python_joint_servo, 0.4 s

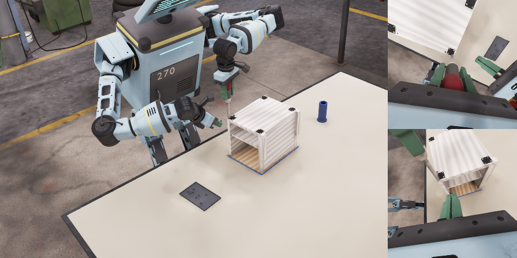R joints 76 39 -63 111 -89 62 -30, 437 -31 237, -1 73 -69, 100 1 0, 2. L joints 123 23 -95 109 -75 87 100, 400 56 321, -1 1 -100, 27 -96 -1, 36. Torso joints 474. Base. Camera 1652 -916 1272, -69 44 -57, 59 80 -10
right.servo_j([1.319, 0.679, -1.106, 1.931, -1.560, 1.076, -0.521])
right.gripper.move(0.002)
left.servo_j([2.154, 0.408, -1.659, 1.902, -1.317, 1.512, 1.740])
left.gripper.move(0.036)
torso.move(0.474)
base.move(0.000, 0.000, 0.000)

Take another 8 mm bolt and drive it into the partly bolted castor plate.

right.servo_j([1.328, 0.673, -1.103, 1.932, -1.559, 1.081, -0.510])
right.gripper.move(0.000)
left.servo_j([2.147, 0.407, -1.662, 1.904, -1.319, 1.505, 1.741])
left.gripper.move(0.026)
